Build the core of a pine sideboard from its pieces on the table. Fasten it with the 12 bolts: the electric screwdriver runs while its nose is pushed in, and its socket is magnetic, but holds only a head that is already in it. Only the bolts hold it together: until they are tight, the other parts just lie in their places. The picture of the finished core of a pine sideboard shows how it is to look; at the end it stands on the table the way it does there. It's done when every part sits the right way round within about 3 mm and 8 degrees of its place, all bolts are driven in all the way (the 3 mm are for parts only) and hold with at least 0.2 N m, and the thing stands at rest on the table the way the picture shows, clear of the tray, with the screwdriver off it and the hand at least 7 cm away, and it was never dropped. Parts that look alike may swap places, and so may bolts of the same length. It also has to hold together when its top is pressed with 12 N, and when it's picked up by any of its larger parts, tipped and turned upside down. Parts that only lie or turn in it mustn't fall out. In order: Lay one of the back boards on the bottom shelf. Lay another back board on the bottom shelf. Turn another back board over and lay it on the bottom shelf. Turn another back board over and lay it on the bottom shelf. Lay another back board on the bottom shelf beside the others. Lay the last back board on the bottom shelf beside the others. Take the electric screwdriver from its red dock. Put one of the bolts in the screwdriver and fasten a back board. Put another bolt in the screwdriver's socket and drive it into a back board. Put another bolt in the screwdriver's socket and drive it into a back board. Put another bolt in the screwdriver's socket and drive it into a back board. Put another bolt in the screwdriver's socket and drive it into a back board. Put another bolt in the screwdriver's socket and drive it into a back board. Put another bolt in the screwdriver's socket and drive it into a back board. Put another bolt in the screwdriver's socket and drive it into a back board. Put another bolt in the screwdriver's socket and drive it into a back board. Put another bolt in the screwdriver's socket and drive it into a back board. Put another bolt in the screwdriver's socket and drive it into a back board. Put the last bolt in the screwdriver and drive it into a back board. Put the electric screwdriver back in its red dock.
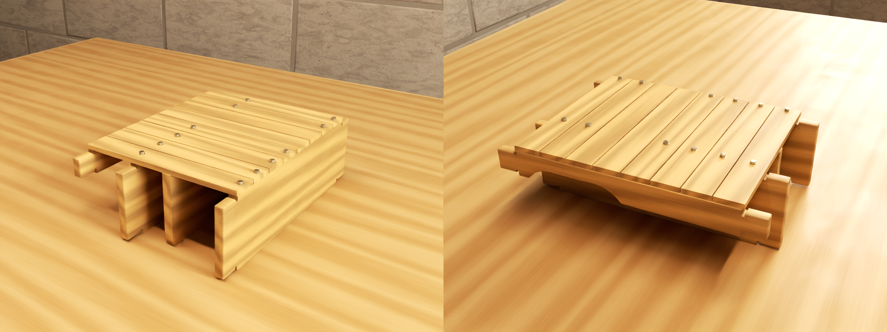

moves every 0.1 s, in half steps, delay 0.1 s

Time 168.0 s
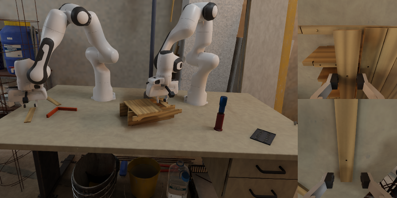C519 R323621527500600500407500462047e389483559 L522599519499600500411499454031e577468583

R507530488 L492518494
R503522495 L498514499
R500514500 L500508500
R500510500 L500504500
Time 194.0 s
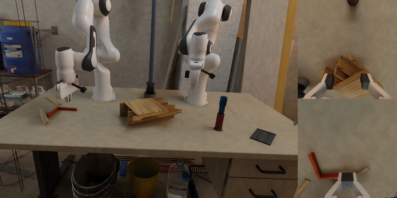C519 R389599508499600500488500401013e412465584 L566572513500600500476500403046e609463608

R452508513500524500517 L547484490500476500500
R436510517500532500500 L561480488500470500500
R426512518500536500532 L572478489500464500500
R422516520500538500500 L578478489500462500500
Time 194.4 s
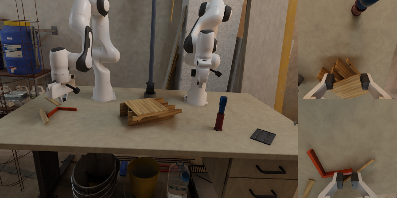C519 R378601511499600500469500405027e409466582 L577568510500600500495500400046e611464613

R422516520500538500500 L579478491500462500500
R422518520500538500500 L579480493502464499500
R422518518500538500500 L578480495500464500500
R424522519501538502500 L573486499500466500500
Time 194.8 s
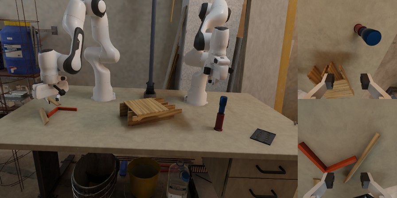C519 R361605515500600500443500418046e405469576 L594564509499600500523501403046e612465618

R426524518499538502500 L563492500502470499500
R434528516498534501500 L542502502501480498500
R445530513500530500500 L523508501499488498500
R467526508501522502500 L509508501
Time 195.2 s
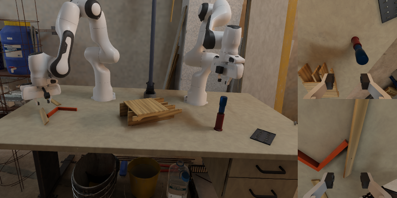C519 R346610518500600500423500436046e400473568 L606563509499600500541501409046e611465619

R485520505501512502500 L502504501500498500500
R496510501
R500504500500502500500
hold
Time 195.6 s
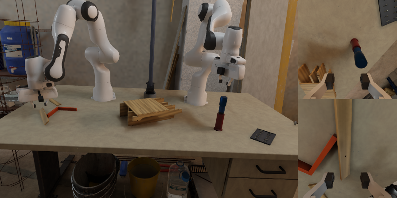C519 R343614519500600500418500443046e399475565 L606564509499600500543501410046e611465619

R500500500
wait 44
R501504498
R505510494
R506522492
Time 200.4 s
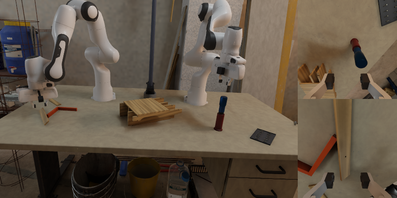C519 R343614519500600500418500443046e398475565 L606564509499600500543501410046e611465619

R507534489
R508538491
R505532494
R499524498
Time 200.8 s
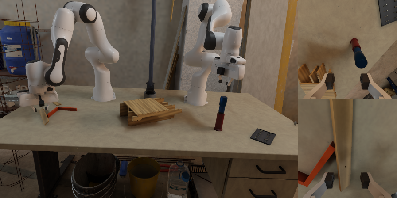C519 R345621517500600500418500443046e396480559 L606564509499600500543501410046e611465619

R500518500
R500514500
R500510500
R498506501
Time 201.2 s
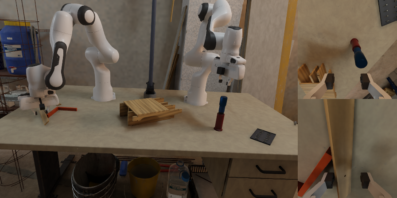C519 R344625517500600500418500443046e395482557 L606564509499600500543501410046e611465619

R495502497
R494500495
R492498494
R489498493
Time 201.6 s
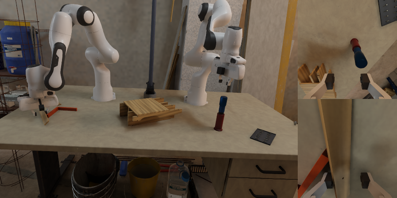C519 R344625516500600500418500443046e394482556 L606564509499600500543501410046e611465619

R486500490
R484500490
R484500488
R484500488
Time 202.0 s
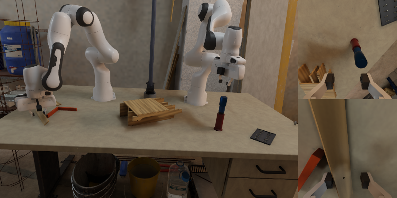C519 R340625514500600500418500443046e393484555 L606564509499600500543501410046e611465619

R486500490
R487500491
R493500496
hold
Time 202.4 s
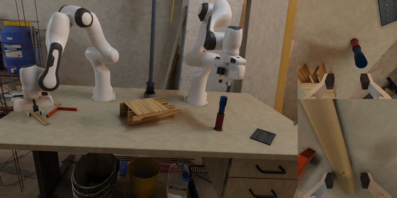C519 R338625512500600500418500443046e392485554 L606564509499600500543501410046e611465619

R502498501
R506500505
R507500504
R508500506
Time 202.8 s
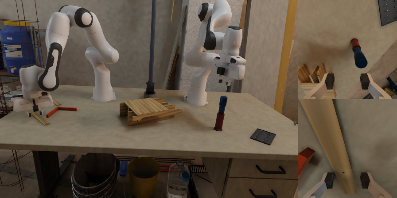C519 R338625513500600500418500443046e392484555 L606564509499600500543501410046e611465619

R508500506
R507500504
R505500503
R503500503e507500496
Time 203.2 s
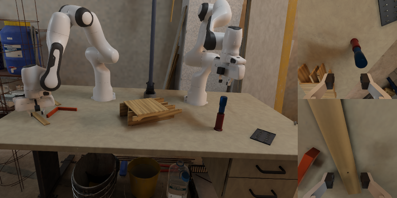C519 R340625514500600500418500443046e393484555 L606564509499600500543501410046e611465619

hold
R502500499
hold
hold
hold
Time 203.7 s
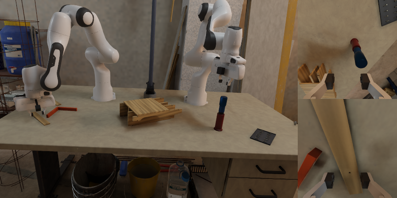C519 R340625514500600500418500443046e394484555 L606564509499600500543501410046e611465619

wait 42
R499500498500492500500
R499500496500484500500
R497502497500478500500
R499502496500474500500
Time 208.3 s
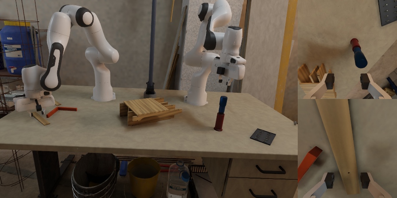C519 R340625514500600500424500435046e393484555 L606564509499600500543501410046e611465619

R499502496500478500500
R499502496500484500500
R498504499
R499506498
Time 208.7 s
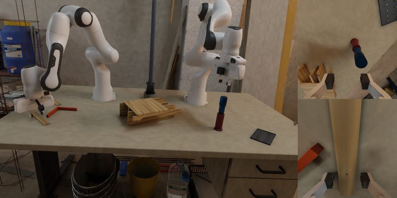C519 R339626513500600500433500426046e392484555 L606564509499600500543501410046e611465619

hold
R502502499
R500502500
R500502500500500500460
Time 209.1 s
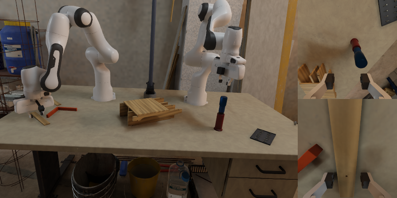C519 R339627513500600500433500426046e391485555 L606564509499600500543501410046e611465619

R501502502500500500460
R500500500498500501460
hold
R500498500500500500500
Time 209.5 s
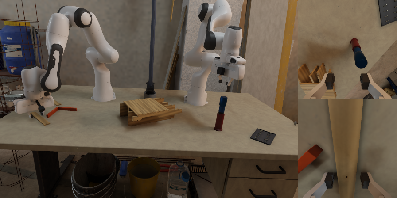C519 R340627513500600499433499426042e391485555 L606564509499600500543501410046e611465619

R500500500500500500460
R500500500500500500490
R498500501500500500490
R500500500500500500490
R500500500
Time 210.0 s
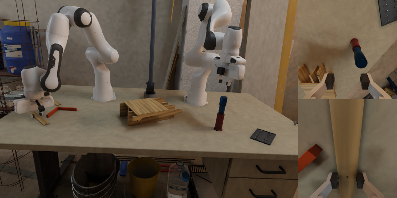C519 R340627513500600499433499426031e391485555 L606564509499600500543501410046e611465619

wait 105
R500498500
R500490500
R500478500
R500454500
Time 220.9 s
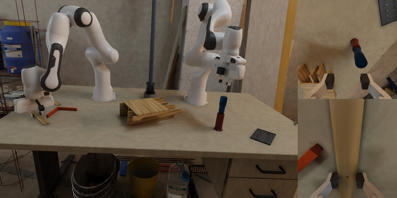C519 R339625513500600499433499426031e392483556 L606564509499600500543501410046e611465619

R502434499502498499500
R515420495500490500500
R537418491500478500500
R562430485500468500500
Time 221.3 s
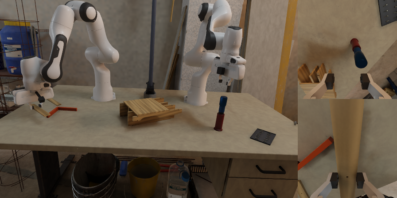C519 R343609512499600499439499421031e399474567 L606564509499600500543501410046e611465619

R585452483502462499500
R597468483502458499500
R601474482500458500500
R604478485499458498500
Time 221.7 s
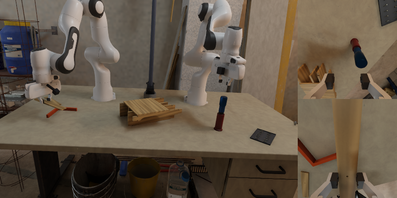C519 R363600508499600499465499406031e406468578 L606564509499600500543501410046e611465619

R605480489501458498500
R606482491501458498500
R604484491499458498500
R605486493500458500500
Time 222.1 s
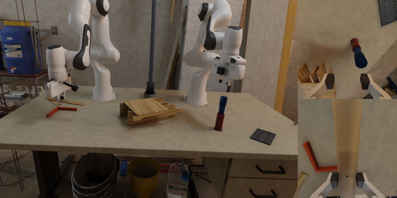C519 R385597506500600499496499400031e411465585 L606564509499600500543501410046e611465619

R606486497500460500500
R608486498499458498500
R606488499499458498500
R606490499501458498500
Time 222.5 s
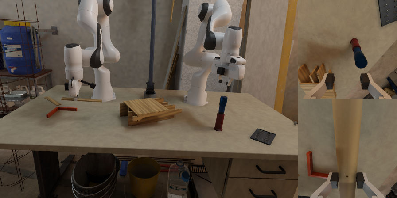C519 R408594506500600499527499404031e415464591 L606564509499600500543501410046e611465619

R606492499501460498500
R606490499499460498500
R607492501500458500500
R606492503500458500500
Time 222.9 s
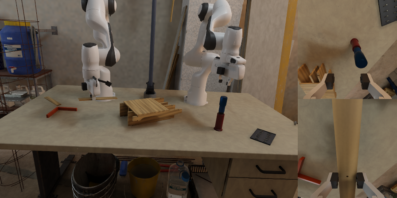C519 R431592506500600499555500417031e419464592 L606564509499600500543501410046e611465619

R606496505501458498500
R604494506501458498500
R602494506499458498500
R603494508499458498500
